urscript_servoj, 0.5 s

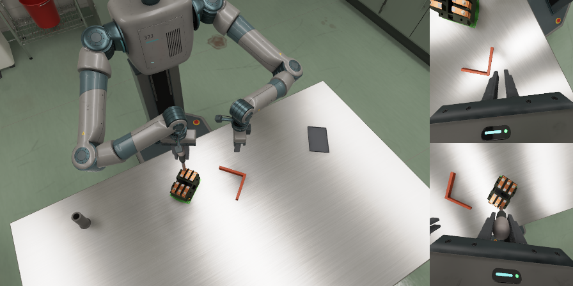R joints 63 30 -64 121 -106 111 112, 495 -121 199, 0 0 -100, -50 -87 0, 34. L joints 64 30 -70 110 70 -103 136, 545 117 151, 0 0 -100, -88 48 0, 17. Torso joints 754. Base. Camera 1089 -296 1293, -46 25 -85, 48 88 0
servoj([1.0950, 0.5321, -1.1167, 2.1181, -1.8433, 1.9399, 1.9632]) # right
rq_move(187) # right
servoj([1.1120, 0.5250, -1.2272, 1.9276, 1.2271, -1.7891, 2.3684]) # left
rq_move(222) # left
set_torso([0.754])
set_base([0.000, 0.000, 0.0000])

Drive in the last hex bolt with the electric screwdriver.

servoj([1.0863, 0.5334, -1.1235, 2.1161, -1.8577, 1.9326, 1.9582]) # right
rq_move(207) # right
servoj([1.1122, 0.5246, -1.2271, 1.9263, 1.2274, -1.7891, 2.3674]) # left
set_base([0.000, 0.000, -0.0003])
